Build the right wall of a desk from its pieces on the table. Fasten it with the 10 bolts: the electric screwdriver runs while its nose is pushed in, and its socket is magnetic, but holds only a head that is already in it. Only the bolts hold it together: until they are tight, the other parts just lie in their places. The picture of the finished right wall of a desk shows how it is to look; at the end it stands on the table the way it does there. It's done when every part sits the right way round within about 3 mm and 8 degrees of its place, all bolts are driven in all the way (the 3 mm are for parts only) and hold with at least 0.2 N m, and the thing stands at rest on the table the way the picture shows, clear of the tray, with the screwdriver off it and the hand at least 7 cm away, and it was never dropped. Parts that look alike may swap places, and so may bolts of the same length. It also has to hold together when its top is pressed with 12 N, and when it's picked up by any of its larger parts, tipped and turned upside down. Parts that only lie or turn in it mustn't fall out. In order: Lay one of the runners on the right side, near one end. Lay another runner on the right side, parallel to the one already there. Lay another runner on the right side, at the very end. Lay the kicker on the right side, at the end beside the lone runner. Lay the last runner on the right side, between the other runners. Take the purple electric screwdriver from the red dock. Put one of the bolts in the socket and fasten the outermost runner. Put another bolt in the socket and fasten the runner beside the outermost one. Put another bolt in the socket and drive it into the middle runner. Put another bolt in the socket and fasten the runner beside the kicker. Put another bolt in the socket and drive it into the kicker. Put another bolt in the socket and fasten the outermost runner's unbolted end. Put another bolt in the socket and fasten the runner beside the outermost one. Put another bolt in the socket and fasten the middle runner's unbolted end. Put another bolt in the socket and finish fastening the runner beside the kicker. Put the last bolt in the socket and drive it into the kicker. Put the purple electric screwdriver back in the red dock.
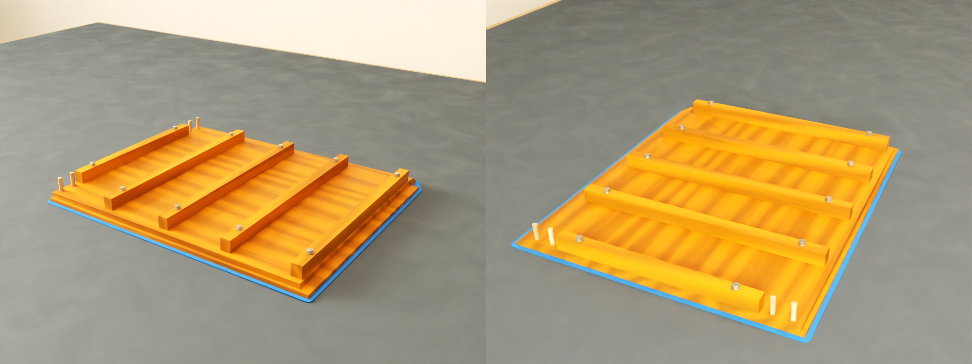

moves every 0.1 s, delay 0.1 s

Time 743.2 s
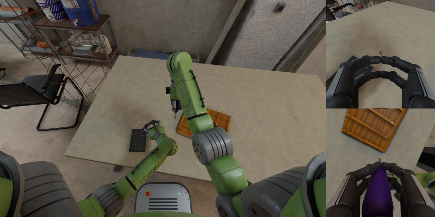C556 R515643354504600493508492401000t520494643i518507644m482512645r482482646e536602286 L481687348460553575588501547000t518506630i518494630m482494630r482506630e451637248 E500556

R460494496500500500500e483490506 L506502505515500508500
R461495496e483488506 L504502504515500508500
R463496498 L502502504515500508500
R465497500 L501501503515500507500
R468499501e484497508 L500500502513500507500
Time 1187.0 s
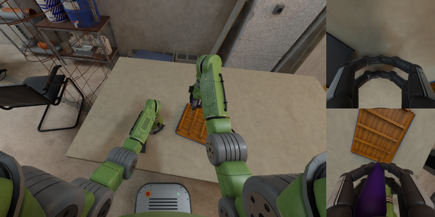C556 R542647359498600498500498400008t519481645i518505645m482506645r482480645e546604283 L488708350503600496581500559000t519507630i518494630m482494631r482505631e461631280 E500556

Ri507474483m507478487r507527487 L500499499
Ri507474483m507478487r507527487 L500498499i500504498
Ri507474483m507478487r507527487
Ri507474483m507478487r507527487
Ri507474483m507478487r507527487
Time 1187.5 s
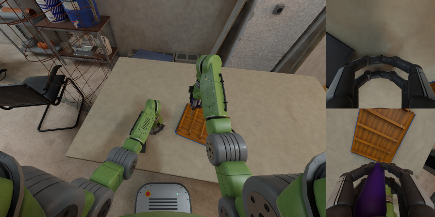C556 R542647359498600498500498400008t519481645i518505645m482506645r482480645e546604283 L488708350503600496581500559000t519507630i518494629m482494631r482505631e461631280 E500556

Ri507474483m507478487r507527487
Ri507474483m507478487r507527487
Ri507474483m507478487r507527487
Ri507474483m507478487r507527487
Ri507474483m507478487r507527487
Ri507474483m507478487r507527487
Ri507474483m507478487r507527487
Ri507474483m507478487r507527487
Ri507474483m507478487r507527487
Ri507474483m507478487r507527487
Ri507474483m507478487r507527487
Ri507474483m507478487r507527487
Ri507474483m507478487r507527487
Ri507474483m507478487r507527487
Ri507474483m507478487r507527487
Ri507474483m507478487r507527487
Ri507474483m507478487r507527487
Ri507474483m507478487r507527487 Li500503499
Ri507474483m507478487r507527487
Ri507474483m507478487r507527487
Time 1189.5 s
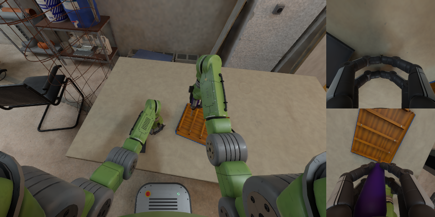C556 R542647359498600498500498400008t519481645i518505645m482506645r482480645e546604283 L488708350503600496581500559000t519507630i518495630m482494631r482505631e461631280 E500556

Ri507474483m507478487r507527487 Lt500497498i500504498
Ri507474483m507478487r507527487
Ri507474483m507478487r507527487
Ri507474483m507478487r507527487
Ri507474483m507478487r507527487
Ri507474483m507478487r507527487
Ri507474483m507478487r507527487
Ri507474483m507478487r507527487
Ri507474483m507478487r507527487
Ri507474483m507478487r507527487
Ri507474483m507478487r507527487
Ri507474483m507478487r507527487
Ri507474483m507478487r507527487
Ri507474483m507478487r507527487
Ri507474483m507478487r507527487
Ri507474483m507478487r507527487
Ri507474483m507478487r507527487
Ri507474483m507478487r507527487
Ri507474483m507478487r507527487 L499499499t500498499i500502499m500504498r500497498
Ri507474483m507478487r507527487 Lt500499500i500501500m500501500r500499500
Ri507474483m507478487r507527487 L499498499t500501500i500499500m500499500r500501500
Ri507474483m507478487r507527487 L499494499t500502500i500498500m500498500r500501500
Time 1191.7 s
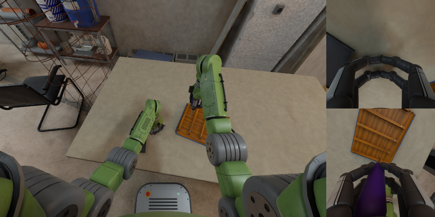C556 R542647359498600498500498400008t519481645i518505645m482506645r482480645e546604283 L488708350503600496581500559000t519507630i518494630m482494631r482506631e461631280 E500556

Ri507474483m507478487r507527487 L499489498t500503500i500497500m500498500r500502500
Ri507474483m507478487r507527487 L500483496501500501500t500507500i500493500m500493499r500507499
Ri507474483m507478487r507527487 L502483495502500502500t500505500i500493500
Ri507474483m507478487r507527487 L502491494
Ri507474483m507478487r507527487 L502498495501500501500m500498500
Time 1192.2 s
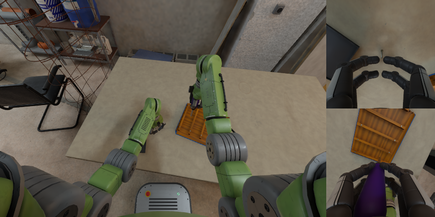C556 R542647359498600498500498400008t519481645i518505645m482506645r482480645e546604283 L488702349502600498580500559009t519513630i518489630m482488631r482512631e461631277 E500556

Ri507474483m507478487r507527487
Ri507474483m507478487r507527487
Ri507474483m507478487r507527487
Ri507474483m507478487r507527487
Ri507474483m507478487r507527487
